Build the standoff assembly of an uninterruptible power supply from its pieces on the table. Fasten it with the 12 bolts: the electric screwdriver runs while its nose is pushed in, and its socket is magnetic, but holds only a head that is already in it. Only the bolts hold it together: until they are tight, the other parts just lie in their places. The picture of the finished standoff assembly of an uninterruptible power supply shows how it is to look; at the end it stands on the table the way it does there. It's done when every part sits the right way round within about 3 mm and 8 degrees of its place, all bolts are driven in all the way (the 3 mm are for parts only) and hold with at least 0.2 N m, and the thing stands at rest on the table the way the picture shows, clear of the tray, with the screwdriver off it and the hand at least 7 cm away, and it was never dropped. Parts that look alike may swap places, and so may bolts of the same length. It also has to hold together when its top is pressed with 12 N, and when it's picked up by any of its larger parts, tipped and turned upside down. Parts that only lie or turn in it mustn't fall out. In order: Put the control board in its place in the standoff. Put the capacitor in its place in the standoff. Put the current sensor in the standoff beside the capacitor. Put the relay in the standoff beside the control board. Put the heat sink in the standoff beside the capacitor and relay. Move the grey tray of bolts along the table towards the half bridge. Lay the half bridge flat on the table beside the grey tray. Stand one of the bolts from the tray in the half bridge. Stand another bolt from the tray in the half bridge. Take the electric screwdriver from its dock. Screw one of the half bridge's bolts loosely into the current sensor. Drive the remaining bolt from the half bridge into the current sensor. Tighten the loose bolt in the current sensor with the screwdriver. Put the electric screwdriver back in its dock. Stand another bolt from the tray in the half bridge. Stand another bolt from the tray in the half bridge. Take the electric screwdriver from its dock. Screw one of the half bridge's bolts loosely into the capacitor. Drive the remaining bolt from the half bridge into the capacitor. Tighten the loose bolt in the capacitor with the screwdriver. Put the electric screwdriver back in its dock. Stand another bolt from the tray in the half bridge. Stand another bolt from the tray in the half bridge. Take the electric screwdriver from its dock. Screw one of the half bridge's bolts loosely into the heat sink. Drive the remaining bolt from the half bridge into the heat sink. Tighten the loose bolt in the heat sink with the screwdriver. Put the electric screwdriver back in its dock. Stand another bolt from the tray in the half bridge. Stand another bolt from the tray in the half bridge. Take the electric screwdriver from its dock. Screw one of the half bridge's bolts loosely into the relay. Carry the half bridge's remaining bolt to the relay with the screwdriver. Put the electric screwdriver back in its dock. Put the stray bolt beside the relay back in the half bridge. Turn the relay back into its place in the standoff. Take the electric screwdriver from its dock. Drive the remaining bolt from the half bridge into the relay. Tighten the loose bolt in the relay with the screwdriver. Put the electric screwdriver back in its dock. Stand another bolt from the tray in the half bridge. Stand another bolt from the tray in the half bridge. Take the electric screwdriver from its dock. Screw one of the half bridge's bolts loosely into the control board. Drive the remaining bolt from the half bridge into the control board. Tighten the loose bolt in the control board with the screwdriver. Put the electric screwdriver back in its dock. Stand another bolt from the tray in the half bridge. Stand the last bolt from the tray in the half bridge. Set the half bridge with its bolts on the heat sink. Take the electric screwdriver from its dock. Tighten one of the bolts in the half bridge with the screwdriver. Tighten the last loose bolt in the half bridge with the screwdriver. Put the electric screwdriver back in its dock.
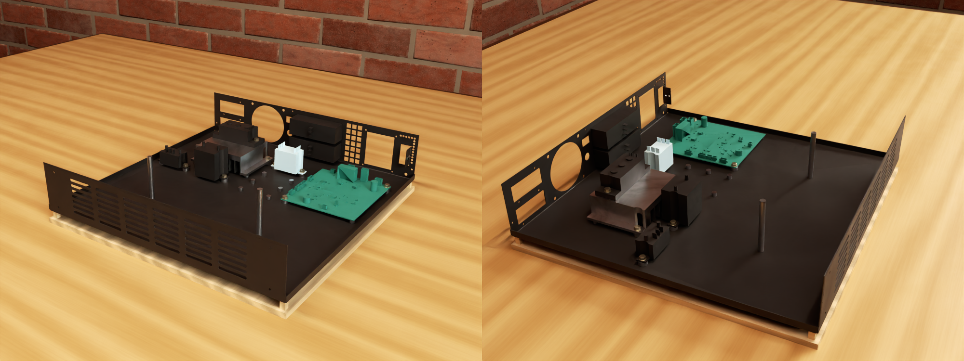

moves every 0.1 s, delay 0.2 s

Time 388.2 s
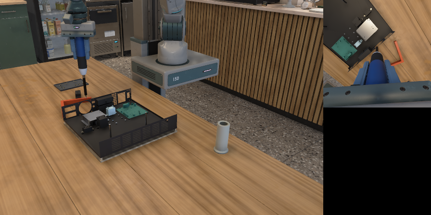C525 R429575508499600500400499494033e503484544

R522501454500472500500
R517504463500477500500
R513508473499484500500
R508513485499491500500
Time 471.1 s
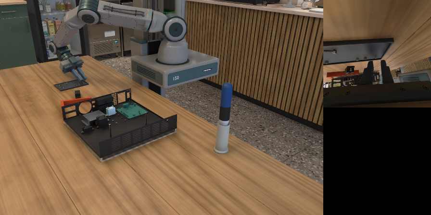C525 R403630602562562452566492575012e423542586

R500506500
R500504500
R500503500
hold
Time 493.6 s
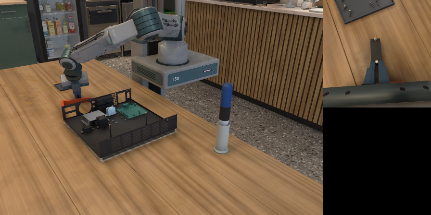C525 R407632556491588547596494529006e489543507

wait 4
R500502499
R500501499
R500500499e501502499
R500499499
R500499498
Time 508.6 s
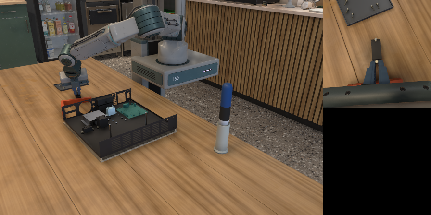C525 R407628555491588547596494529006e490541507

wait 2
R500503501500502500500
R500507501500503500500
R500510501500503499500
R500508500500503499500
R500506500
R501504500
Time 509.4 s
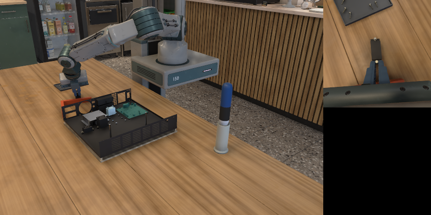C525 R407630556493588548596494526006e489543507

hold
R500501500
hold
R500501500
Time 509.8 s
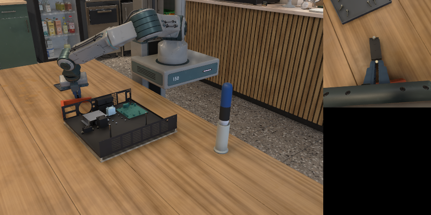C525 R408632556494588548597494524006e488544507

hold
hold
hold
hold
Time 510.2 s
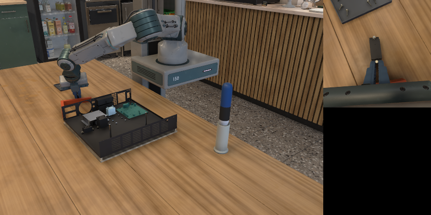C525 R407632556494588548597494524006e488545507

hold
R500501500
R500502500
R500502500
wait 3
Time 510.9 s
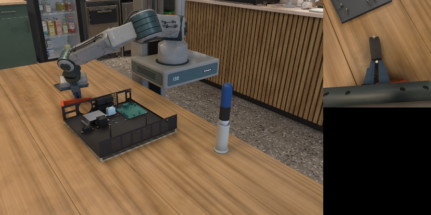C525 R407633556494588548597494524006e488545507

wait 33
R500500500500500500514
R500500500500500500506
hold
hold
R500499500
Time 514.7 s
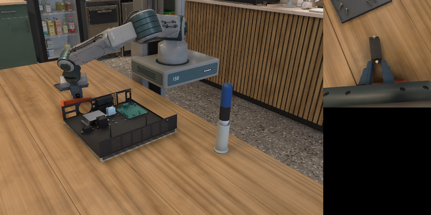C525 R407633556494588548597494524015e488545507

R501493498
R503484495500499500500
R508473491499497500500e518484499
R514465487499494500505
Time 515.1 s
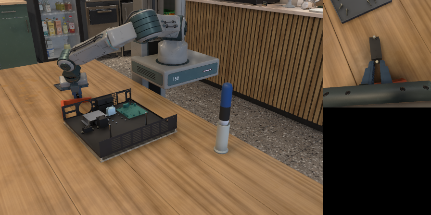C525 R408632555494588548597493524012e488544507

R521458483498490500500
R524455480498488499506
R525454480498487499500
R524454479498486499503
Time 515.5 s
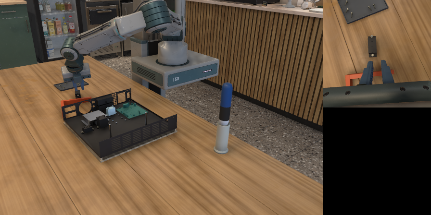C525 R413619550490588546594494532017e498535507

R525453479497486499500
R526453479497487498503e541467517
R528453480498487498500
R530455479498486498500
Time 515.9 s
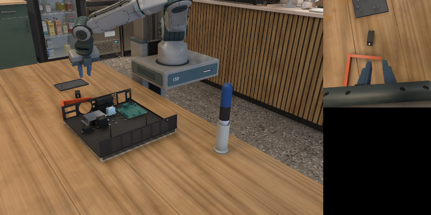C525 R423600542482590539586495550023e516518512

R531460478498485498500
R533467475498484498505
R536477472498482498500
R541486470497480497500
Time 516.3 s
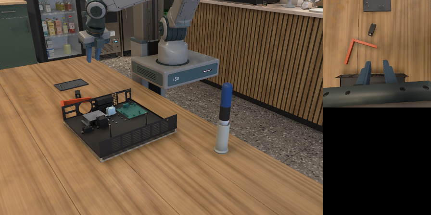C525 R433583535478592533576495565026e533506522

R544494468497479496500e535486528
R546499466497478496504
R547501463497477496500
R547500463498477495500
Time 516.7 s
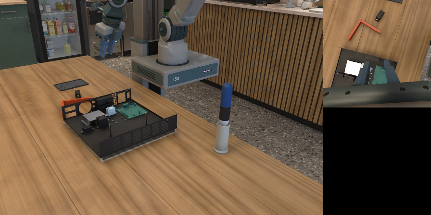C525 R451574522473594522553496585031e548498534

R547500464498477495500
R548501463498477495504
R549501464498477495500e511493519
R549501465499477495500
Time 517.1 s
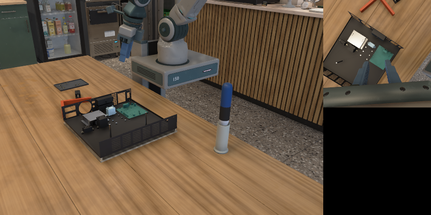C525 R470575507474596510523496597035e557493545

R549501465500476495500
R550500465500477495504
R549499465500477495500
R549499465500477494503e500499501
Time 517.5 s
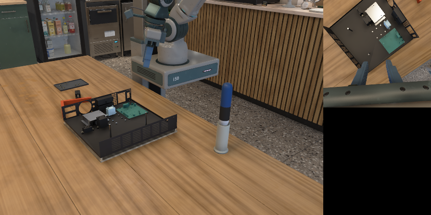C525 R490575492478598501489497599039e561491552

R548499467501477494500
R548500468501477495504
R548498468501477495500
R548496468502477495505
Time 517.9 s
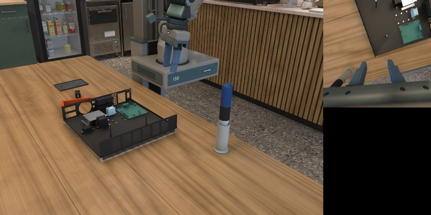C525 R510574478486599496458498591046e561491552

R548495468502477495500e501511485
R549496468503477496505
R549495468503478496500
R544495469503479496500
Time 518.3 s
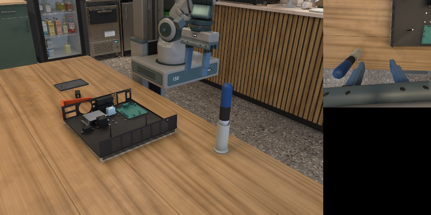C525 R527573467493600495434499575055e561493548

R533497476502484497500
R521499485501490498500
R509500493500495499500
R502500498500498499505
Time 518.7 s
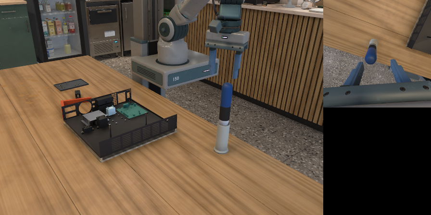C525 R547571453499600499413500549060e560500539

R499500500500500500500
R500499500500501500497
hold
R500500500
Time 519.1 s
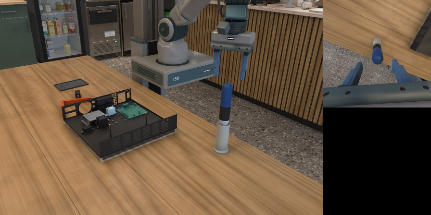C525 R550571451500600499411500545065e560501538

hold
hold
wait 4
R499503500
R499508500499500500495
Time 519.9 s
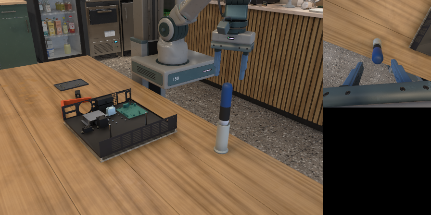C525 R550571451500600499411500546062e560501538

R500517500
R501525500499499501494
R500531499e509511495
R499533498500500500495
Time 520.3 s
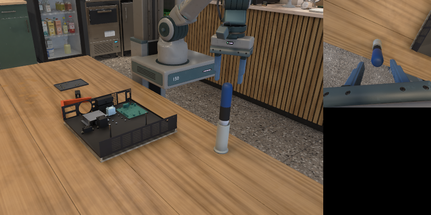C525 R550576451500600498411501546051e561502538

R498533498
R498533499
R499528501
R500522501
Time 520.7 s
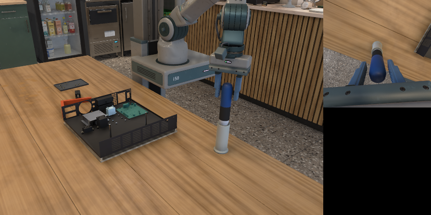C525 R549589451500600498411500546046e563506535

R500513500
R500507500500500500503
hold
R500501501500500500496
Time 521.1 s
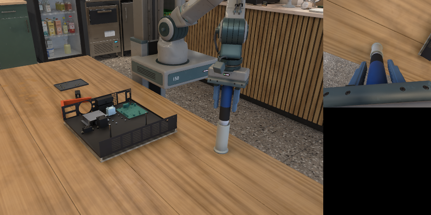C525 R549597451500600498411500546046e564510533

hold
hold
hold
hold
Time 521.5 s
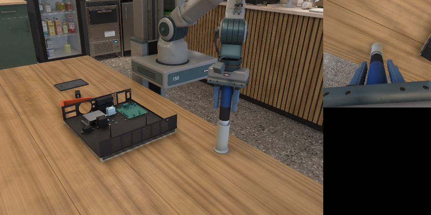C525 R549597451500600498411501546045e564510533

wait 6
R500501500500500500460
R500501500500500500460
R500501500500500500461
hold
hold
R500497501
R500490501
R500480502
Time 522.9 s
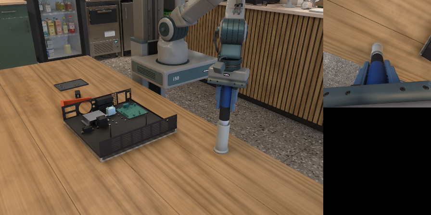C525 R549597451500600498411501546033e564509533

R500471501e500492507
R500469500
R500470500
R499469500
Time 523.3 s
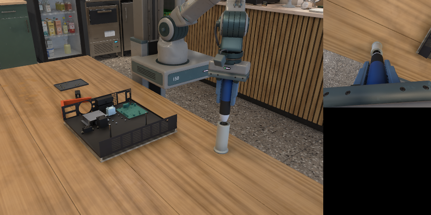C525 R549591451500600498411501546033e564507535

R499468500
R500467500
R499468501
R497471503500501500500
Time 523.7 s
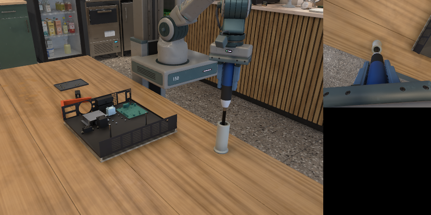C525 R549579451500600498411501546033e562503537

R493476505500502500500
R485482510500503500500
R475488517500505500500
R465495524500507500500e494484517
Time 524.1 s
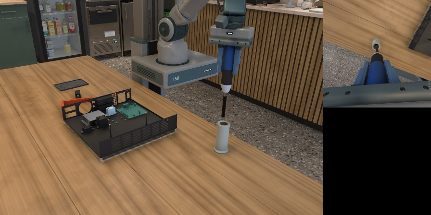C525 R548567452500600498412501547033e559499540

R460500529500509500500
R456503530501510500500
R454503531501510500500
R453503532500510500500
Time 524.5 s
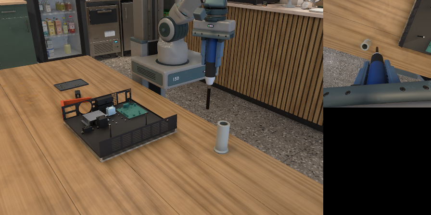C525 R535565461500600498416501555033e557492546

R453503533500510501500e488485514
R453502535500510501500
R454502534501510500500
R455501535501510500500
